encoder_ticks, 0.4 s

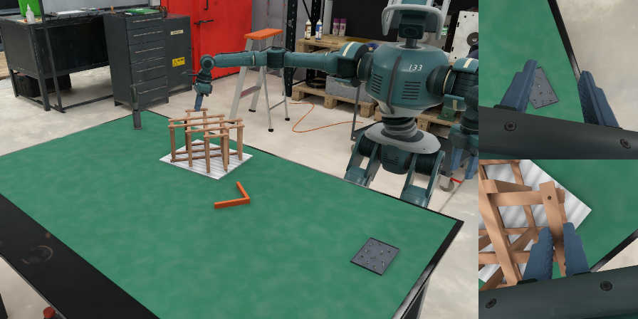R joints 86 77 -89 36 94 -73 -8, 393 -767 188, 20 -14 -97, -55 -83 1, 13. L joints 105 66 -96 103 98 -96 4, 438 340 273, 0 0 -100, 55 83 0, 46. Torso joints 395. Base. Camera 1643 535 821, -69 -58 -44, -65 76 1
3023,2927,1033,2462,3117,1213,1960,13,3243,2800,956,3223,3158,953,2088,46,395,0,0,2048

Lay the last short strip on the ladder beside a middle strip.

3013,2922,1034,2455,3125,1220,1956,0,3243,2800,956,3223,3158,952,2089,46,395,0,0,2048
